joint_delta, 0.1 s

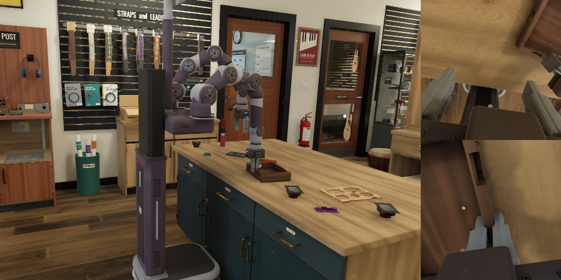R joints -6 52 35 88 -3 5 111, 403 -152 37, 0 0 -100, -98 20 0, 11. L joints -24 26 24 98 0 32 24, 413 30 236, 0 0 -100, 0 -100 0, 92. Torso joints 792. Base. Camera -617 -1671 554, 43 88 -19, 90 -43 3

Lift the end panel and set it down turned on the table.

R500503499497504502496526 L512505503498500495521469
